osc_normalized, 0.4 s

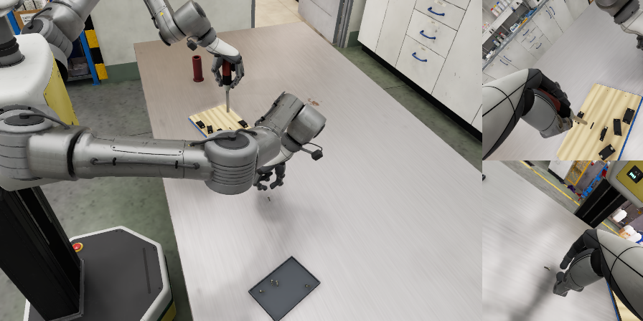R 623 -182 25, 0 -3 -100, -100 6 0, 0, tips 18 39 122, 19 63 124, 7 47 80, -11 44 71. L 596 147 202, -3 3 -100, -96 26 4, 19, tips 15 -30 134, 26 -66 135, 7 -66 135, -11 -47 60. Base. Camera 327 -848 794, 22 70 -67, 95 -30 0

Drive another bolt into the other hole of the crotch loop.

[0.000, -0.016, -0.013, 0.000, 0.001, 0.007, 1.00, 0.000, 0.000, 0.000, 0.000, 0.000, 0.000, 0.000, 0.000, 0.000, 0.000, 0.000, 0.000, 0.000, 0.000, 0.000, 0.000, 0.000, 0.000, 0.92, 0.006, 0.000, 0.000, 0.000, 0.000, 0.000, 0.000, 0.000, 0.000, 0.000, 0.000, 0.000, 0.000, 0.000, 0.000]
